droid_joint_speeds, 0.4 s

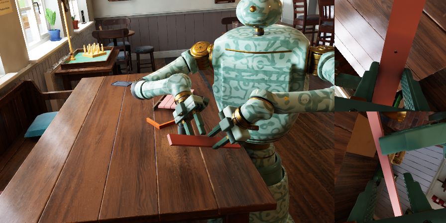R joints 68 48 -56 125 71 -69 109, 542 -101 228, 60 55 -58, 6 70 71, 40. L joints 98 24 -90 91 129 -60 35, 513 -54 203, -7 -69 -72, 60 55 -59, 34. Torso joints 260. Base. Camera 1346 214 683, -82 -43 -39, -44 90 -6

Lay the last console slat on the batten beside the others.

[0.32, 0.37, 0.03, 0.12, 0.75, -0.39, 0.06, 0.57, 0.10, 0.05, 0.02, 0.04, 0.07, -0.14, 0.00, 0.78, 0.000, 0.000, 0.000, 0.000]
